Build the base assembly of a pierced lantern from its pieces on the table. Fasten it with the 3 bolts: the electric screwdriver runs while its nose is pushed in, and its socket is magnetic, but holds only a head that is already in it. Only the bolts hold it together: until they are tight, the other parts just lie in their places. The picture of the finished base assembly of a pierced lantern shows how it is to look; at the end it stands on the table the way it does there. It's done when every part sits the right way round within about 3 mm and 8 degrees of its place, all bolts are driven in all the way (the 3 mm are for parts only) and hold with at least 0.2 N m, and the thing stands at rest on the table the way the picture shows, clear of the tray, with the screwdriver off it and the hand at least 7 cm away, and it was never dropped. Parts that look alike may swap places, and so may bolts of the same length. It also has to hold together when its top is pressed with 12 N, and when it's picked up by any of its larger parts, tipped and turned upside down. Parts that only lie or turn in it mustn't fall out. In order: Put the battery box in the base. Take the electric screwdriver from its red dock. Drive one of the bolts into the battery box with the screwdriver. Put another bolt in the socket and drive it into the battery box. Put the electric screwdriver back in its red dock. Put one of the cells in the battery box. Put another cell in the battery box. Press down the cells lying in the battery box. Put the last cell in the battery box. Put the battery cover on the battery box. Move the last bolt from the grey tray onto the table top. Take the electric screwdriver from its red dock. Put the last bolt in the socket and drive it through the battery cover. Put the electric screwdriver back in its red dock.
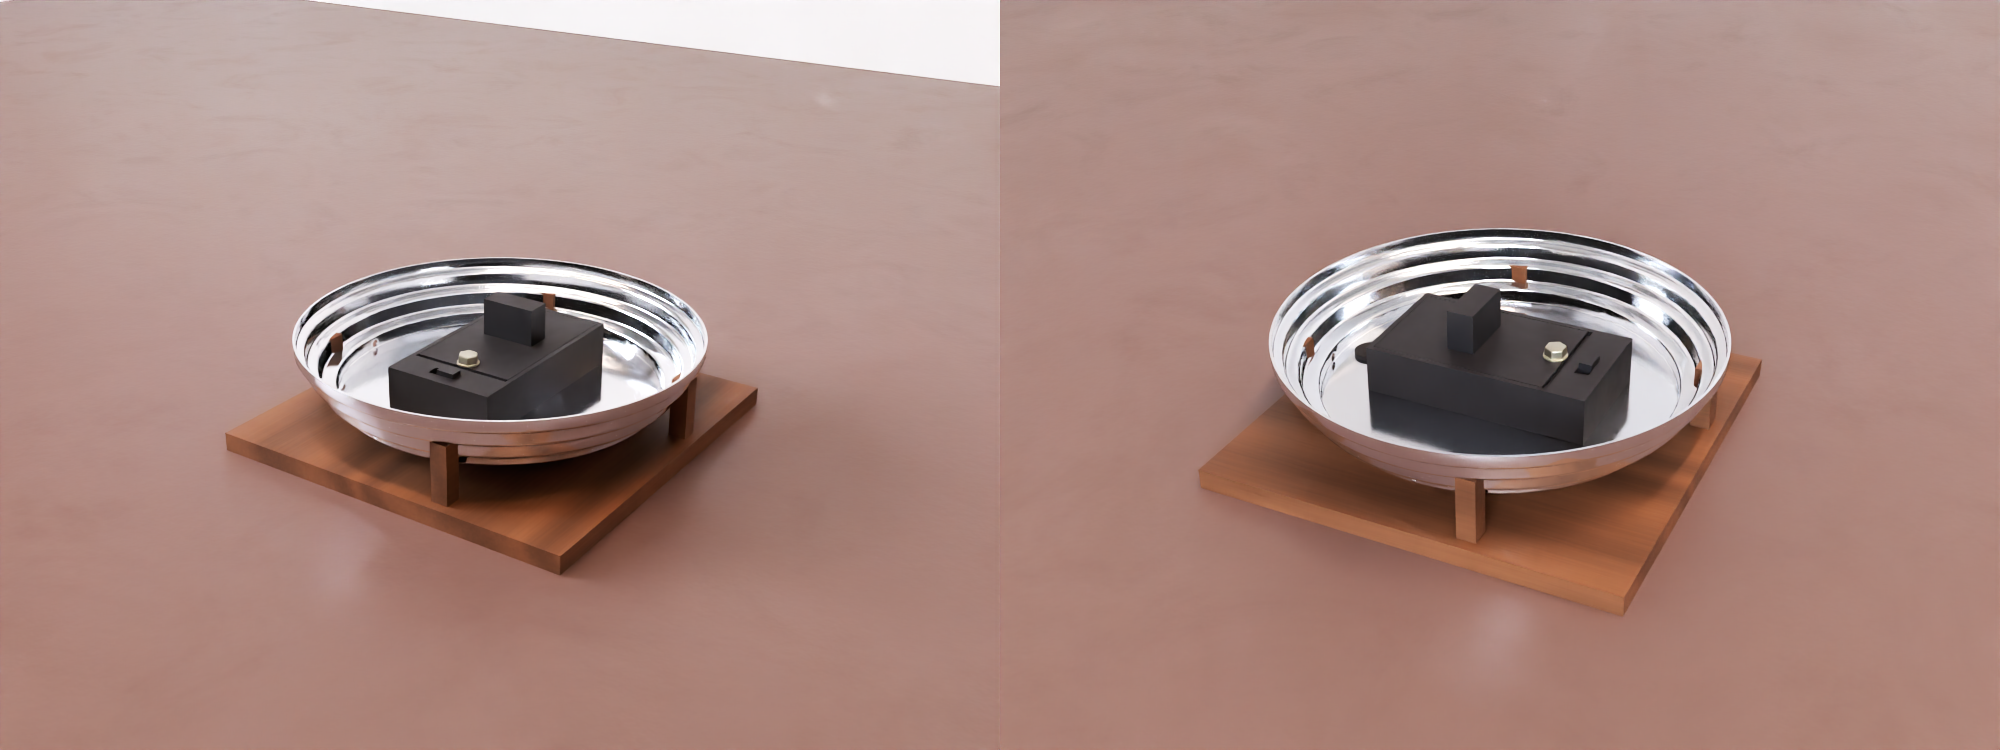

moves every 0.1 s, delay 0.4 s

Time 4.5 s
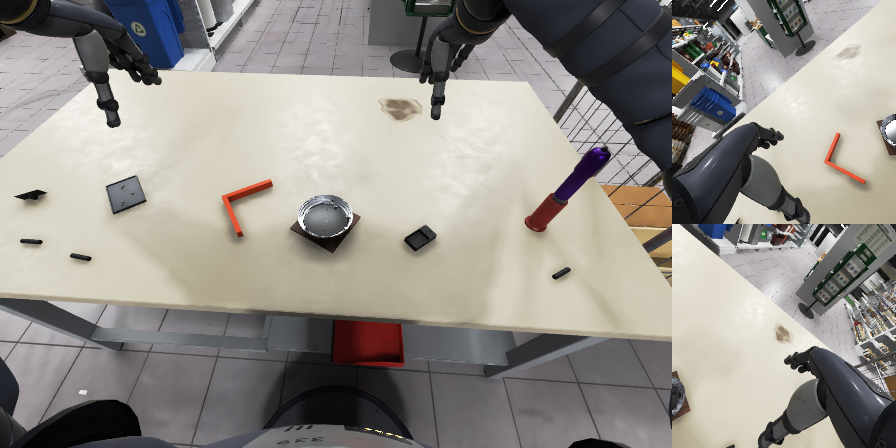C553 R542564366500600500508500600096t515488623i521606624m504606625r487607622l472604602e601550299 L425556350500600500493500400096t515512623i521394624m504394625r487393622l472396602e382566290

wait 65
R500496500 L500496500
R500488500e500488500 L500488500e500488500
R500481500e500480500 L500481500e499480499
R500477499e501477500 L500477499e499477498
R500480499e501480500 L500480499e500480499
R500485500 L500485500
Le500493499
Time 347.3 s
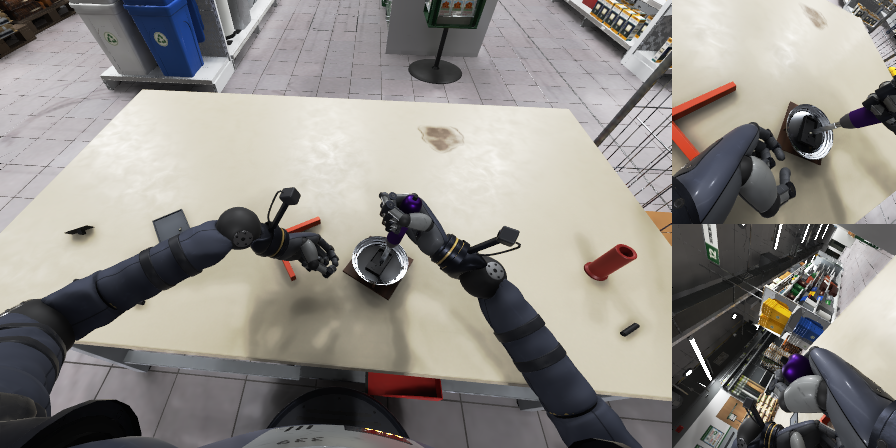C553 R517595327403477499500494600000t535560605i520536572m505535571r491532564l478531561e596624232 L501634318572550451483445418003t518466606i518439608m506457574r490459566l478461560e394604278

Rr499511488
hold
hold
Rt499512492
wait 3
Rm501507481
hold
hold
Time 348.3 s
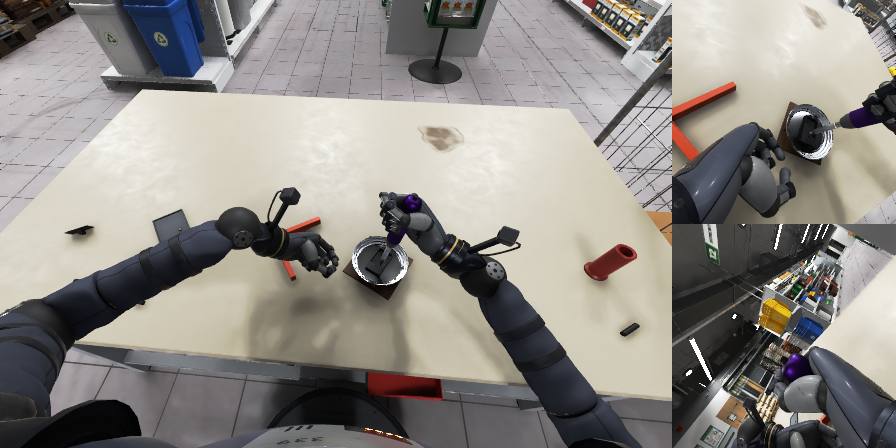C553 R517595327403477499500494600000t535560604i520536572m506535571r491532564l478531561e596624232 L501634318572550451483445418003t518466606i518439608m506457574r490459566l478461560e394604278

hold
hold
Rt499511494i501509481
hold
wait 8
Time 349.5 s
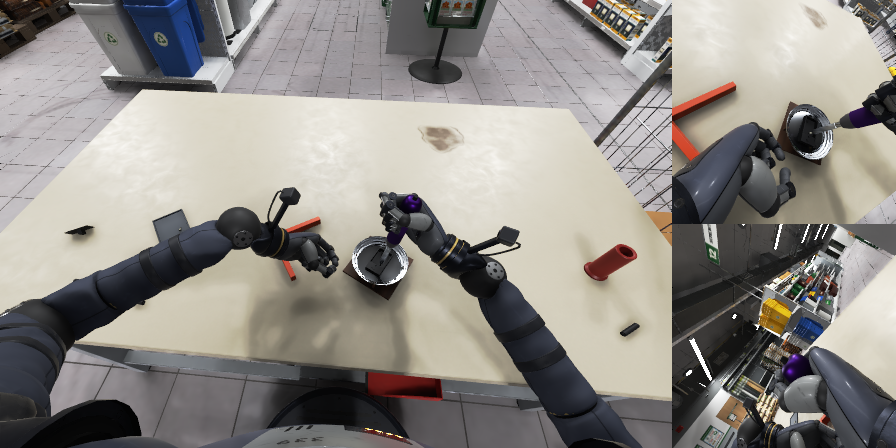C553 R517595327403477499500494600000t534560605i519536572m506535571r491532564l478531561e596624232 L501634318572550451483445418003t518466606i518439608m506457574r490459566l478461560e394604278

Ri502509481
hold
R500500500
R500501500
R500501500
R500501499
R500501499
R500501500l499511488
hold
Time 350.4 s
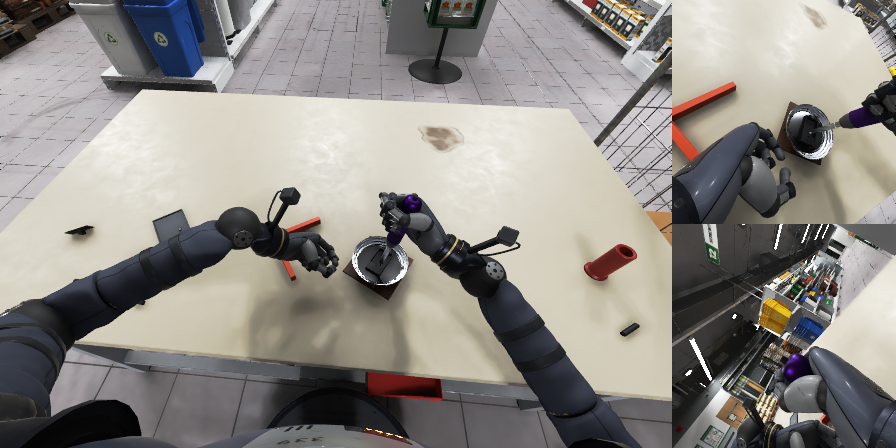C553 R517596328403477499500494600000t535560605i520536572m506535571r491532564l478531561e596625232 L501634318572550451483445418003t518466606i518439608m506457574r490459566l478461560e394604278

R500500500
R500500499
hold
R500500499r499511489
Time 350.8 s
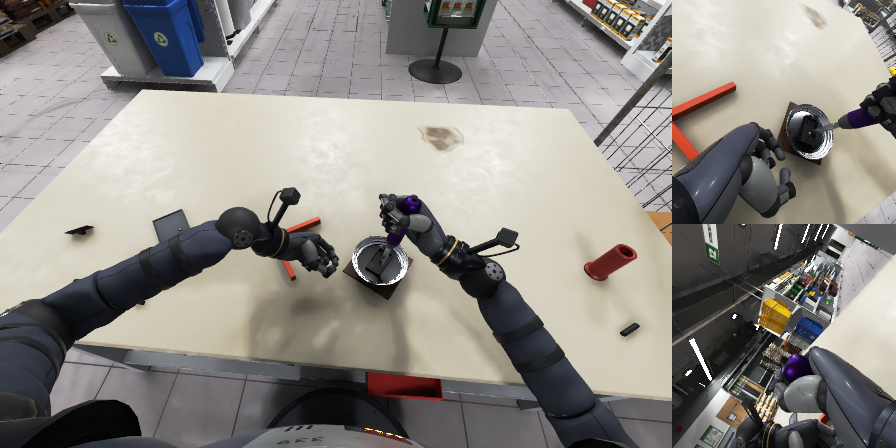C553 R517596328403477499500494600000t535560605i520536572m506535571r491532564l478531561e595625232 L501634318572550451483445418003t518466606i518439608m506457574r490459566l478461560e394604278

hold
R501500500t500512493
hold
R499500500500500498500l500511489
R495500500500500496500
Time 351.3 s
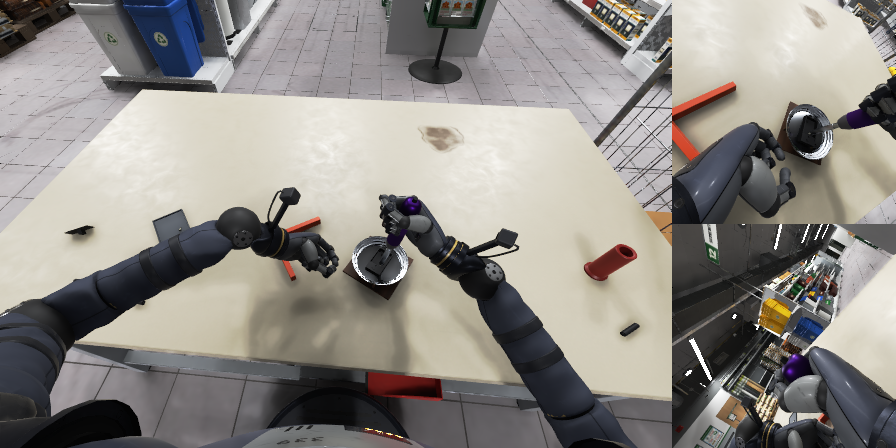C553 R518597327403477499500494600000t535560605i520536572m506535571r491532564l478531561e595625232 L501634318572550451483445418003t518466606i518439608m506457574r490459566l478461560e394604278

R492500500500500494500t499512492
R490501500500500493500
R489502499500500493500
R489502499501500493500
R491502499501500494500l499511489
